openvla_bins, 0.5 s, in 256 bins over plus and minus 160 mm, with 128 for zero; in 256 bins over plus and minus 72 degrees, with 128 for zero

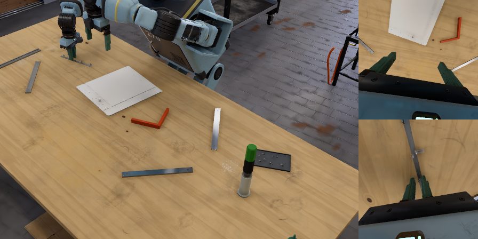R -559 -330 2340, -3 77 64, -46 56 -69, 16. L -331 -319 1833, -3 77 64, 72 46 -52, 110. Base. Camera 2036, 3 -77 -64

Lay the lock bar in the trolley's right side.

128 130 129 128 128 129 0 128 128 128 128 128 128 255 128 128 128
